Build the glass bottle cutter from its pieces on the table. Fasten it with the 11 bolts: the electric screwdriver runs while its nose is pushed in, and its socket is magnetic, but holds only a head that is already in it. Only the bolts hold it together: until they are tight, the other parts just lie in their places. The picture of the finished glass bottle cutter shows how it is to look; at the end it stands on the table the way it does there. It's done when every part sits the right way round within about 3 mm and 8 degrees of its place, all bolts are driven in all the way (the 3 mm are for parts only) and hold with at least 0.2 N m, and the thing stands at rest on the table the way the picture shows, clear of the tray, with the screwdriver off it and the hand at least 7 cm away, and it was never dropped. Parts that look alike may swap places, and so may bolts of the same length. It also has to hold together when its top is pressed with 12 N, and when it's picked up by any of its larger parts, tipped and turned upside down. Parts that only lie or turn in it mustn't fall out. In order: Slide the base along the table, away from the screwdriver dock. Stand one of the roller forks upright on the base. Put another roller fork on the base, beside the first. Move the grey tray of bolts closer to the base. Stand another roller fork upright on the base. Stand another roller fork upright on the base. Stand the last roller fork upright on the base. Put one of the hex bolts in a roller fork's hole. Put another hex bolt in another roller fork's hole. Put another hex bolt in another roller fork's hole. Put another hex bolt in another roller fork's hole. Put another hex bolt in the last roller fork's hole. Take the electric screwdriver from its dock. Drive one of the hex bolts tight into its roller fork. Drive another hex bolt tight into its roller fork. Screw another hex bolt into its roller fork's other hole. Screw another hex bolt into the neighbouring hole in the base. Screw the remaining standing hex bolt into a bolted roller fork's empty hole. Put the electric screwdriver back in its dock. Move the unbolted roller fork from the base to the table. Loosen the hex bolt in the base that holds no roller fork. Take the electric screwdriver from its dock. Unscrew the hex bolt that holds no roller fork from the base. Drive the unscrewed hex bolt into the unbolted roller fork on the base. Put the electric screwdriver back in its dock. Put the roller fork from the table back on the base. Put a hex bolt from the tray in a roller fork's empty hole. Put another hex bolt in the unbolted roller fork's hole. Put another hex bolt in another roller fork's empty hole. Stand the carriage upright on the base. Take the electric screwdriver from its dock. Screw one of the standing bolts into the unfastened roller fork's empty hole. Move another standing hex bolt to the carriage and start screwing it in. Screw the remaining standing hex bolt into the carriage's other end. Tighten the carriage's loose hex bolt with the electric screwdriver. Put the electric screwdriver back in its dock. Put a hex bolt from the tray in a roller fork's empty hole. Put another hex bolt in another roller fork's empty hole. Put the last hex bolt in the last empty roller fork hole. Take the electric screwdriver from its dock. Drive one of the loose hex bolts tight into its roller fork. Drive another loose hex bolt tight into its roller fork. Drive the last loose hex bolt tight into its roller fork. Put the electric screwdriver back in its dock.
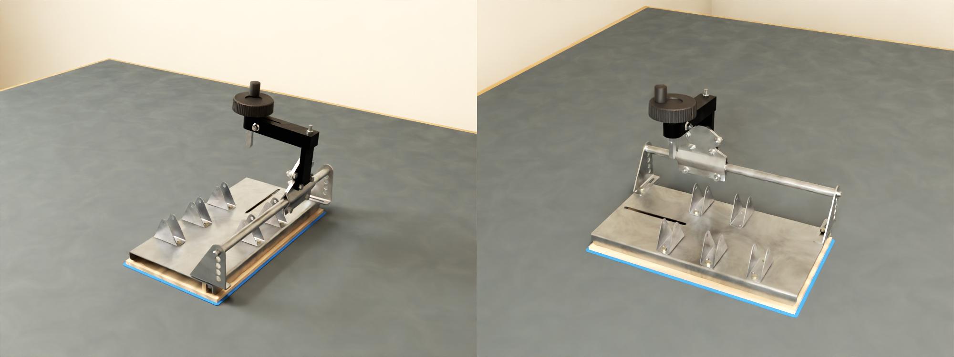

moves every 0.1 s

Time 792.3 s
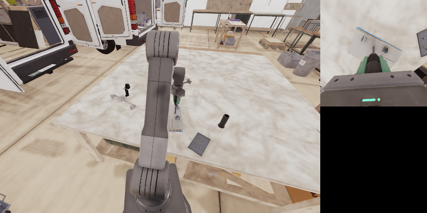C543 R529650420501600500549499413032e501534353

hold
hold
hold
hold
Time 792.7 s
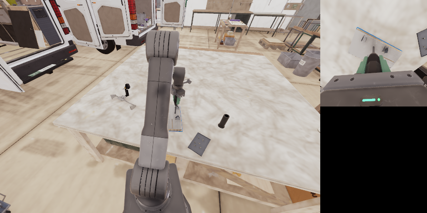C543 R529650420501600500549499413032e501534353

hold
hold
hold
hold
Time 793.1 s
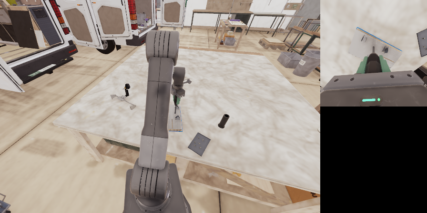C543 R529650420501600500549499413032e501534353

hold
hold
hold
hold
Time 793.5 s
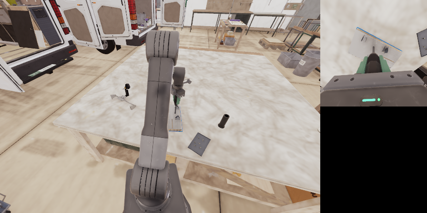C543 R529650420501600500549499413032e501534353

hold
hold
hold
hold
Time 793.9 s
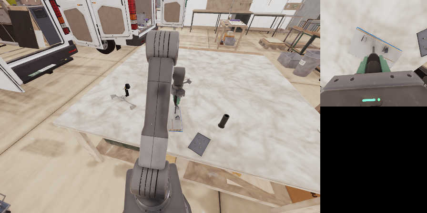C543 R529650420501600500549499413032e501534353

hold
hold
hold
hold
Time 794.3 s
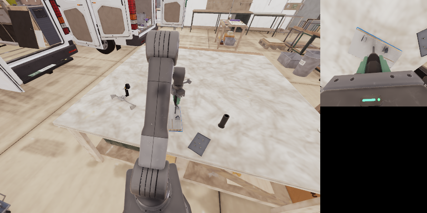C543 R529650420501600500549499413032e501534353

hold
hold
hold
hold
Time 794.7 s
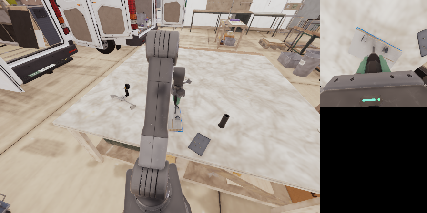C543 R529650420501600500549499413032e501534353

hold
hold
hold
hold
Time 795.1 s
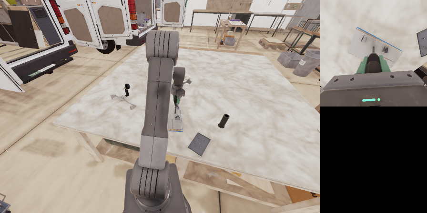C543 R529650420501600500549499413032e501534353

hold
hold
hold
hold
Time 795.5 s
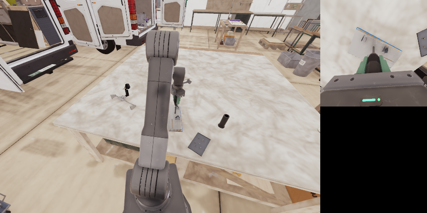C543 R529650420501600500549499413032e501534353

hold
hold
hold
hold
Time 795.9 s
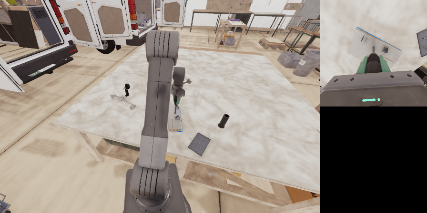C543 R529650420501600500549499413032e501534353

hold
hold
hold
hold
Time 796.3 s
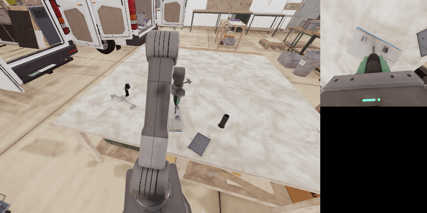C543 R529650420501600500549499413032e501534353

hold
hold
hold
hold
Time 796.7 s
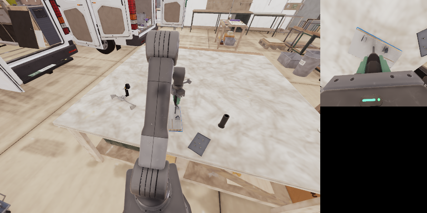C543 R529650420501600500549499413032e501534353

hold
hold
hold
hold
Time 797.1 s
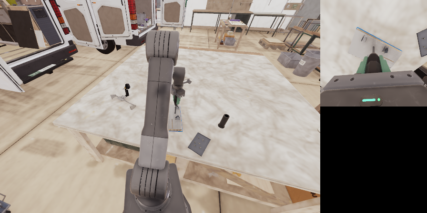C543 R529650420501600500549499413032e501534353

hold
hold
hold
hold
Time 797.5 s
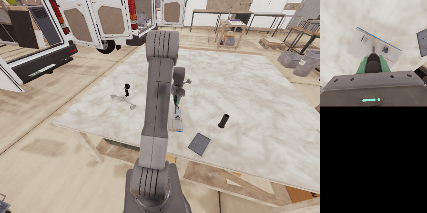C543 R529650420501600500549499413032e501534353

hold
hold
hold
hold
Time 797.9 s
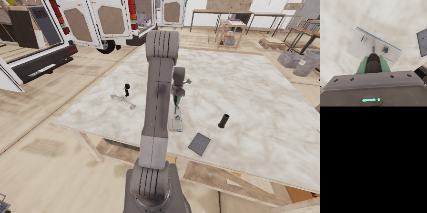C543 R529650420501600500549499413032e501534353

hold
hold
hold
hold
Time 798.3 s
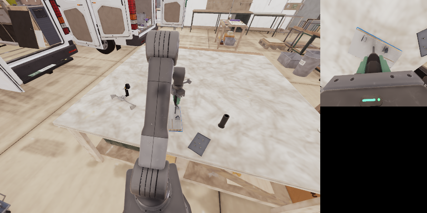C543 R529650420501600500549499413032e501534353

hold
R500501499
R500499499
R499499499
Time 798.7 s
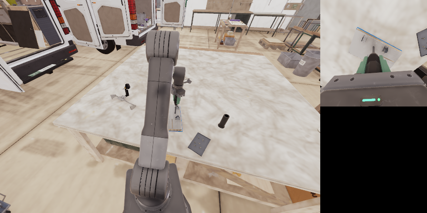C543 R529650420500600499549499413032e502534353

R499499498
hold
hold
hold
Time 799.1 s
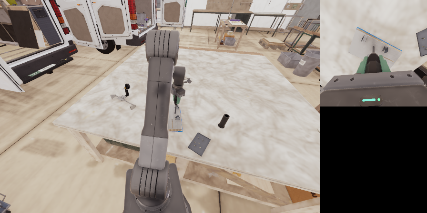C543 R529649420501600500549499413032e501534352

hold
hold
hold
hold
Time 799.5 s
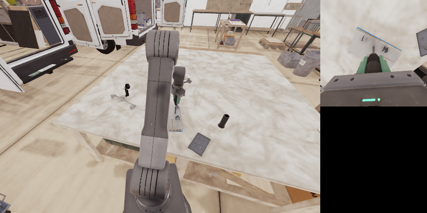C543 R529649420501600500549499413032e501534352

hold
hold
hold
hold
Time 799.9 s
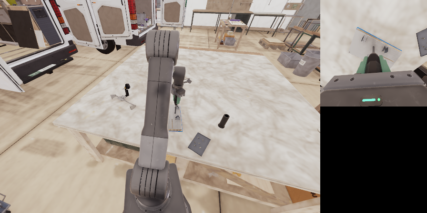C543 R529649420501600500549499413032e501534352

hold
hold
hold
hold
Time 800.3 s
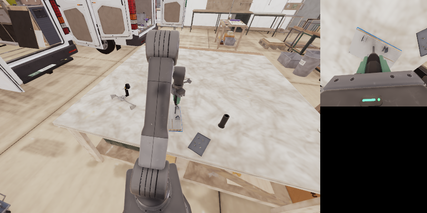C543 R529649420501600500549499413032e501534352

hold
hold
hold
hold
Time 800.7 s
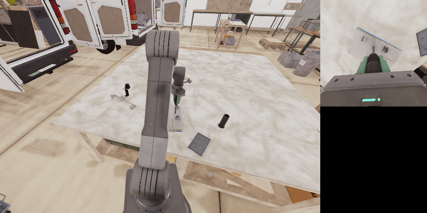C543 R529649420501600500549499413032e501534352

hold
hold
hold
hold
